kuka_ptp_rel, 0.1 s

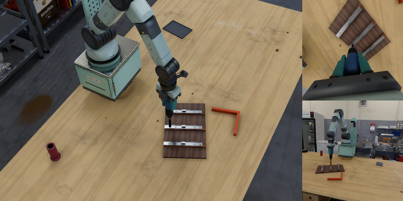R joints 14 30 3 124 -4 26 93, 385 -104 180, 1 0 -100, 99 -17 1, 36. Camera 917 -1001 1465, -37 53 -77, 86 51 -6

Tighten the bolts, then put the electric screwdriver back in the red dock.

PTP_REL {A1 -0.04, A2 0.15, A3 -0.04, A4 0.04, A5 0.00, A6 -0.19, A7 0.01}
GRIP(25.9)
